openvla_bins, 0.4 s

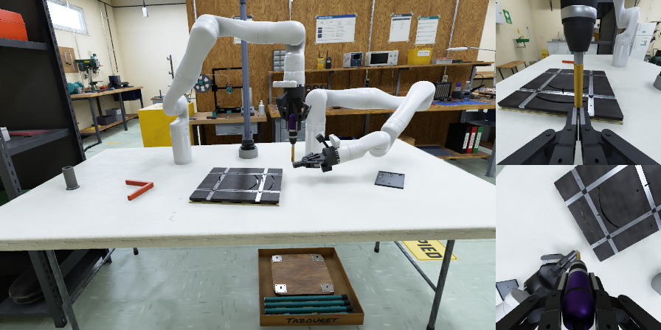R 170 -151 1023, 4 94 33, -76 -18 63, 31. L 201 -4 1073, -96 24 11, 2 -34 94, 1. Camera 430, -4 -94 -33

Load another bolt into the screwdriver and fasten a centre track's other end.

128 128 128 128 128 128 63 128 128 128 126 126 127 49
